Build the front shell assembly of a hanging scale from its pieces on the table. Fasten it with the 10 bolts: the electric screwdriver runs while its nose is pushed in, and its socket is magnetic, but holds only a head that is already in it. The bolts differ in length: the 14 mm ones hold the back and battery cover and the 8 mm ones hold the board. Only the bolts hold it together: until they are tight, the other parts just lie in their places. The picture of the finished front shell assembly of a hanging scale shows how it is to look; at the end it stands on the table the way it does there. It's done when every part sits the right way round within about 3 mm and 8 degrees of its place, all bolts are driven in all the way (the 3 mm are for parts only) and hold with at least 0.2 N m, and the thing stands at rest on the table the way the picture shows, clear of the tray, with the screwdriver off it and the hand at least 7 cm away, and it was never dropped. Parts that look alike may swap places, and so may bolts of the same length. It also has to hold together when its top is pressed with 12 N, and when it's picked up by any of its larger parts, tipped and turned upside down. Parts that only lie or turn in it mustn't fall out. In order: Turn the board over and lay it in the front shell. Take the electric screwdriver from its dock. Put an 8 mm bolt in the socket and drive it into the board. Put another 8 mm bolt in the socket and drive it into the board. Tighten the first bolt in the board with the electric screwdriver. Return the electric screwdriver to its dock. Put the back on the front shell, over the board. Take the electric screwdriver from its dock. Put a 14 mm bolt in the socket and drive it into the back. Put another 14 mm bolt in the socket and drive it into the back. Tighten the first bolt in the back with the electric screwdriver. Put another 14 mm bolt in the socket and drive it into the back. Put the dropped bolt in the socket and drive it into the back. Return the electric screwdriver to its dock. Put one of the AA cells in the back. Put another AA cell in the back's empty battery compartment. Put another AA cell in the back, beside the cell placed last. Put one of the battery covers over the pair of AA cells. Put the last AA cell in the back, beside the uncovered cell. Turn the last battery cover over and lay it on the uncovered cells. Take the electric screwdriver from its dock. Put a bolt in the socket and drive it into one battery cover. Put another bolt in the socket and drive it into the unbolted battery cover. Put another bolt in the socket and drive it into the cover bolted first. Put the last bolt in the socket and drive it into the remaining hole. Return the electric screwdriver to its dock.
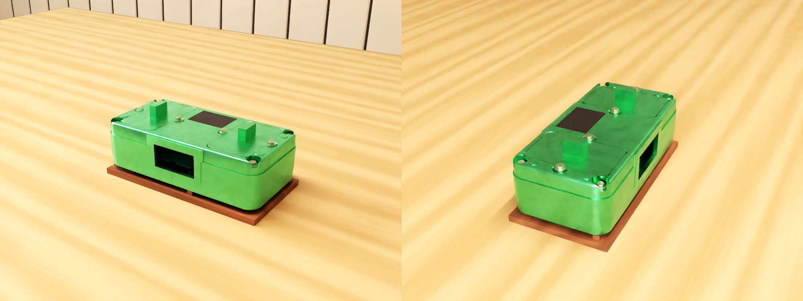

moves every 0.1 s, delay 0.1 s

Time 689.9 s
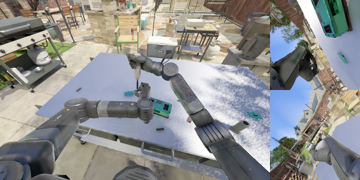C545 R487560362403492478478496597000t536564603i519535573m505533573r491528569l479527569e571597284 L503611361441530575420493440000t518460606i519448608m506456566r490458559l479459553e434595313 E514542

L500499499
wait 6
L500498499
L500497499
hold
L501497499
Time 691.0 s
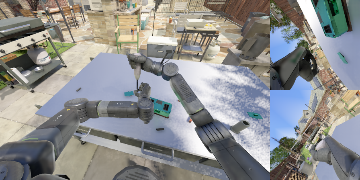C545 R487560362403491478478497598000t536564603i519535573m505533573r491528569l479527569e571597284 L503611360441530575420493440000t518460606i519448608m506456566r490458559l479459553e434595313 E514542

hold
hold
hold
hold
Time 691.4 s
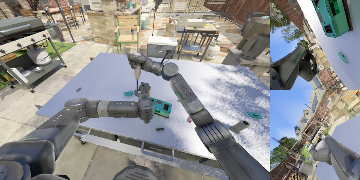C545 R487560362403492478478496597000t536564603i519535573m505533573r491528569l479527569e571597284 L503611361441530575420493440000t518460606i519448608m506456566r490458559l479459553e434595313 E514542

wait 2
L500499499
Rr499512482 L500500499
L500501499
Li501504498
hold
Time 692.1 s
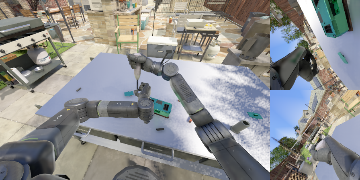C545 R487560362403492478478496597000t536564603i519535573m505533573r491528569l479527569e571597284 L503611361441530575420493440000t517460606i519448608m506456566r490458559l479459553e434595313 E514542

L500500499
hold
hold
hold
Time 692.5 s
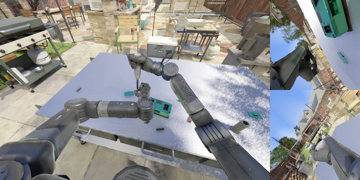C545 R487560362403492478478496597000t536564603i519535573m505533573r491528569l479527569e571597284 L503611361441530575420493440000t517460606i519448608m506456566r490458559l479459553e434595313 E514542

Ri502509479
hold
L500498498
L499498497t500497499i500503498
Lt500499499i500501499
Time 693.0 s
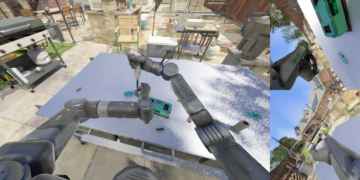C545 R487560362403492478478496597000t536563603i520535573m505533573r491528569l479527569e571597284 L503611360441530575420493440000t517460606i519448608m506456566r490458559l479459553e434595313 E514542

Lt500501500i500499500
Lt500502500i500499500
Lt500503500i500498500
Lt500506500i499493500m500500502r500500502l500500502
Lt500504500r500501505l500500503
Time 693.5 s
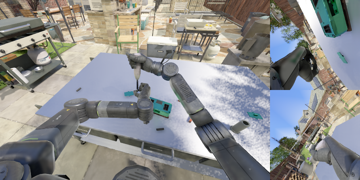C545 R487560362403491478478497598000t536563603i520535573m505533573r491528569l479527569e571597284 L502611360441530575420493440000t517462606i519447608m506456566r490458559l479459553e434595313 E514542

Lm500500502
Lt501500500m500500502r500501504
Lm500500502r500500502l500500502
Lm500500502r500500502
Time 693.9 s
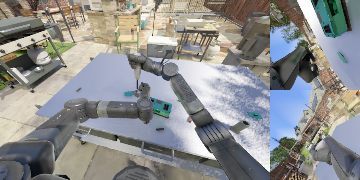C545 R487560362403491478478497598000t536563603i520535573m505533573r491528569l479527569e571597284 L502611360441530575420493440003t517466606i518440608m506456569r490460564l478459556e434595313 E514542

Lm500500502
Lm500500502l500501501
Lm500500502
Lm500500502
Ri501509479 Lm500500502l501501501
Lm500500502
hold
Lm500500501
hold
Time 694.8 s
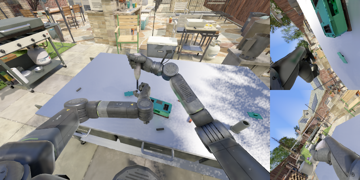C545 R487560362403491478478497598000t536564603i519535573m505533573r491528569l479527569e571597284 L502611360441530575420493440003t518466606i518440608m506456573r490460566l479461559e434595313 E514542

hold
hold
hold
Rr498512482
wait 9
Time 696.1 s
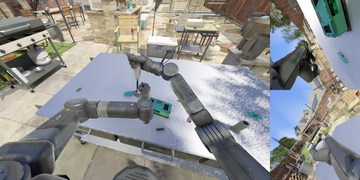C545 R487560362403491478478497598000t536564603i519535573m505533573r491528569l479527569e571597284 L502611360441530575420493440003t518466606i518440608m506456574r490460566l479461559e434595313 E514542

hold
hold
hold
hold
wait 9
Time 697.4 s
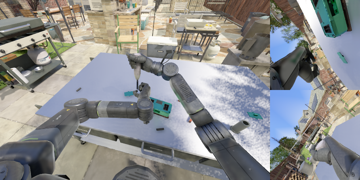C545 R487560362403491478478497598000t536564603i519535573m505533573r491528569l479527569e571597284 L502611360441530575420493440003t518466606i518440608m506456574r490460566l479461559e434595313 E514542

Rr499512482
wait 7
Ri502509479
hold
hold
hold
hold
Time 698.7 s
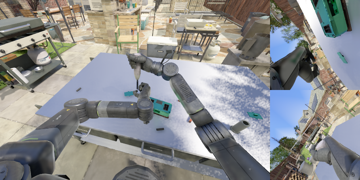C545 R487560362403491478478497598000t536564603i520535573m505533573r491528569l479527569e571597284 L502611360441530575420493440003t518466606i518440608m506456574r490460566l479461559e434595313 E514542

hold
hold
hold
hold
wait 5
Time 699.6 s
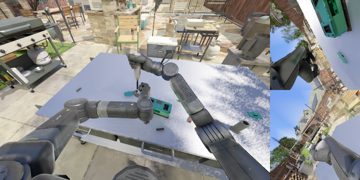C545 R487560362403491478478497598000t536563603i520535573m505533573r491528569l479527569e571597284 L502611360441530575420493440003t518466606i518440608m506456574r490460566l479461559e434595313 E514542

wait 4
Ri501509479
R500495499 L501500497
R500490500 L503502495
R499484502e501489507 L505500488
R497480505 L506494480500498500500
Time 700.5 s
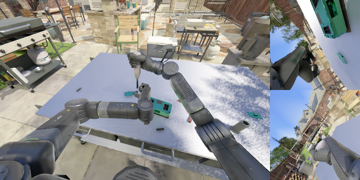C545 R487558362403492478478496598000t536564603i519535573m505533573r491528569l479527569e571596284 L503612359441530575420493440003t518466606i518440608m506456574r490460566l479461559e434596313 E514542

R496476508 L504490477e511500501
R496474511 L499490481500498501500i500501499
R507481505501501499500 L495493488499499500500t500499500i500502499
R524497492502502499500 L495497496497500499500t500497499i500504498m500500498r500500498l500500498
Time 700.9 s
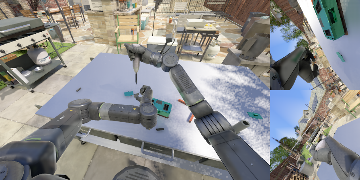C545 R486550366403491478478496597000t536564603i519535573m505533573r491528569l479527569e569590288 L504609352440530574421492439003t518466606i518440608m506456574r490460566l479461559e437596313 E514542

R540509481502503499500r498512482e536518480 L494500501495502497500m500500497r500500497
R548514476502503500500 L493501504492505494500m500500497l501500497
R548515474502503500500 L490502506488508491500t500501501i500498501m500500502r500500502l500500502
R546516473503503499500e535521468 L486504509485510489500m500500502r500500502l500500502
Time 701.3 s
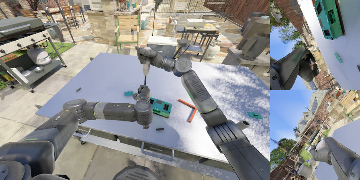C545 R501553359402492482482494598000t536564603i519535573m505533573r491528569l479527569e579595282 L501610352445540573418492443000t518463605i519444606m506456571r490460563l479461557e432596312 E514542

R544517472503503499500 L486505510483511487500m500500502r500500502
R542518472503503499500 L490505509482512486500m500500502r500500501
R541521471503503499500 L498504507481513486500
R540523470504503499500e522519459 L505504507481513486500m500500501
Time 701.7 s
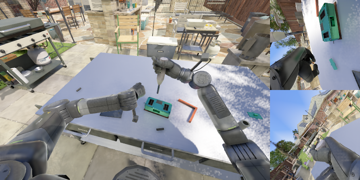C545 R519561349401493487488491599000t536564603i519535573m505533572r491528569l479527569e593604268 L497613356465565567409495459001t518464606i519441608m506457574r490460566l478461559e417593309 E514542

R536526470504503500500 L511505507481512485500
R532529470504504500500 L516506506481512485500
R524531472504504499500 L522506505481513485500
R516531476504504499500 L529506503481513485500
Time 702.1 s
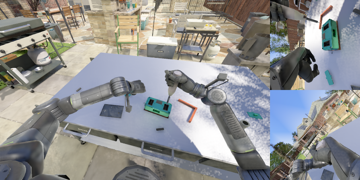C545 R532572338400493493494486599000t536564603i519535573m505533572r491528569l479527569e600612251 L503616358490586551403504475001t518465606i519441608m506457574r490460566l478461559e410590308 E514542

R508526484 L536506501481513485500
R503518492 L542508499481512486500
R501509498 L547508498482512486500
R500503499 L550508497483511487500
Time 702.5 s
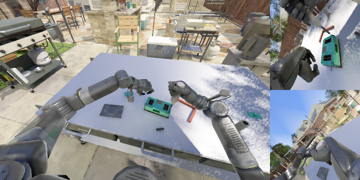C545 R536582333400493496497484599000t536564603i519535573m505533572r491528569l479527569e599618240 L519620358515595526402518489001t518465606i519441608m506457574r490460566l478461559e417591311 E514542

L547506496485510488500
L541504495487509490500
Ri502509479 L530503496491506492500
L520501497494504495500
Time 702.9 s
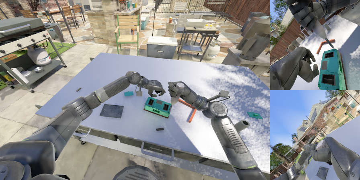C545 R536583333400493495496483599000t536564603i519535573m505533572r491528569l479527569e598619239 L537622356531595503405531497001t518465606i519441608m506457574r490460566l478461559e433595314 E514542

Rr499512482 L510500497497502497500
hold
hold
hold
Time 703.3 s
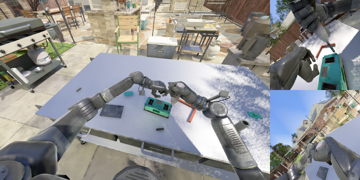C545 R536583332400493495496484599000t536564603i520535573m505533572r491528569l479527569e598619239 L542622355535594498406535498001t518465606i519441608m506457574r490460566l478461559e439596314 E514542

hold
hold
hold
hold
hold
Ri501509479
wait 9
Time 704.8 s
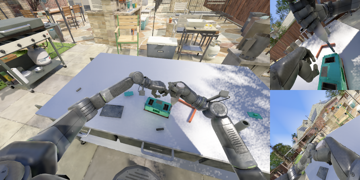C545 R536583333400493495496483599000t536564603i519535573m505533572r491528569l479527569e598619239 L542622355535594498406535498001t518465606i519441608m506457574r490460566l478461559e439596314 E514542

Rr498512482
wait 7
Ri502509479
hold
Rr499512482
hold
hold
hold
hold
hold
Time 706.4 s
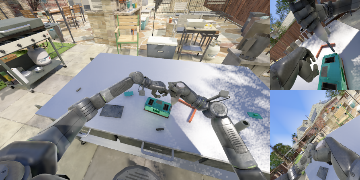C545 R536583333400493495496484599000t536564603i520535573m505533572r491528569l479527569e598619239 L542622355535594498406535498001t518465606i519441608m506457574r490460566l478461559e439596314 E514542

hold
hold
hold
Ri501509479
hold
hold
hold
hold
hold
Rr498512482
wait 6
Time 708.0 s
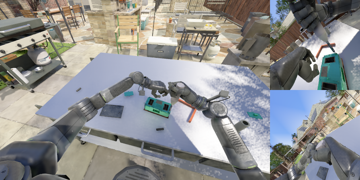C545 R536583333400493495496484599000t536564603i519535573m505533572r491528569l479527569e598619239 L542622355535594498406535498001t518465606i519441608m506457574r490460566l478461559e439596314 E514542

hold
hold
hold
Rr499512482
hold
Ri502509479
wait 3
